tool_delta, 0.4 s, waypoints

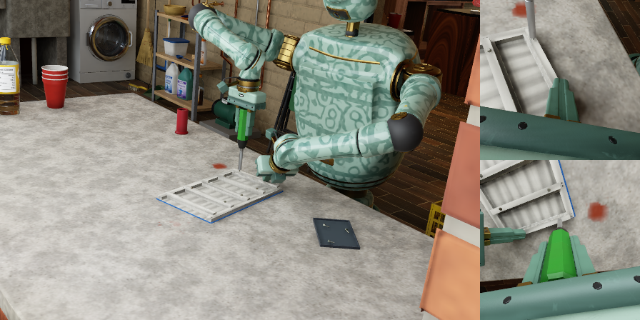R 56 508 1681, 0 100 0, -71 0 71, 31. L 132 624 1614, -20 64 74, 97 1 26, 0. Base. Camera 1415, 3 34 94, 100 -9 0

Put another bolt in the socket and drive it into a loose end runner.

R500500504500500500490 L498500501500500500500 B500500500
